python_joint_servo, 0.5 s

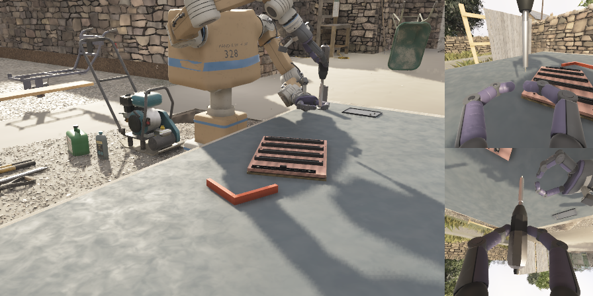R joints 112 37 -84 93 -66 6 14, 539 -151 1032, 46 47 -76, -73 68 -2, 22, tips 0 -20 146, 0 19 145. L joints 40 4 -77 80 28 -16 124, 523 -112 869, 77 -64 0, -64 -77 0, 12, tips 0 15 130, 0 -14 130. Torso joints 404. Base. Camera 1091 -1410 1196, -57 75 -33, 79 61 0
right.servo_j([1.956, 0.653, -1.472, 1.615, -1.153, 0.113, 0.251])
right.gripper.move(0.022)
right.move_thumb(0.000, -0.020, 0.146)
right.move_index(0.000, 0.019, 0.145)
left.servo_j([0.706, 0.062, -1.345, 1.395, 0.489, -0.285, 2.166])
left.gripper.move(0.012)
left.move_thumb(0.000, 0.015, 0.130)
left.move_index(0.000, -0.014, 0.130)
torso.move(0.404)
base.move(0.000, 0.000, 0.000)

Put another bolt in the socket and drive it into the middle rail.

right.servo_j([1.909, 0.764, -1.515, 1.437, -1.132, 0.069, 0.132])
right.gripper.move(0.007)
right.move_thumb(0.000, 0.013, 0.129)
right.move_index(0.000, -0.025, 0.116)
left.servo_j([0.705, 0.063, -1.345, 1.396, 0.489, -0.284, 2.166])
